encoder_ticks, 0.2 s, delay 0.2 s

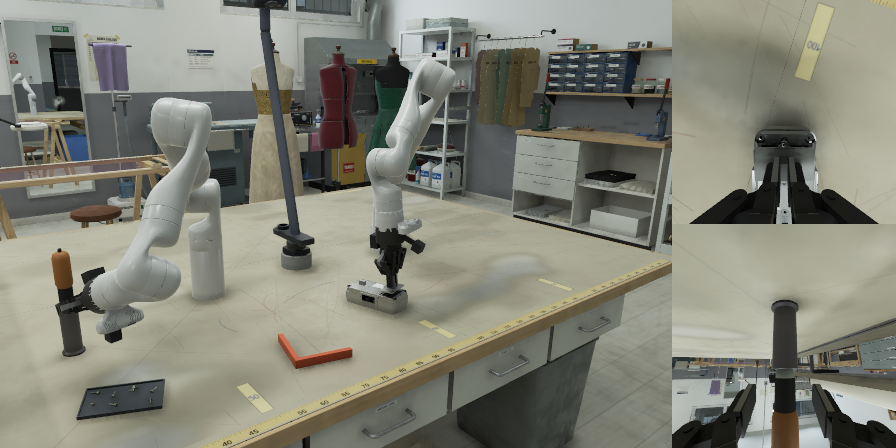R joints -25 58 11 84 35 89 33, 259 -690 135, -88 -23 -42, 26 -97 0, 59. L joints 18 44 -37 98 38 52 89, 433 31 83, 5 4 -100, 31 -95 -3, 6. Camera 1424 -866 599, -78 56 -27, 58 81 0
1759,2705,2176,3005,2448,3061,2421,59,2252,2550,1621,3159,2486,2634,3062,6

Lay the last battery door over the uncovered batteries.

1759,2705,2176,3005,2448,3061,2421,59,2298,2553,1654,3168,2520,2628,3014,0
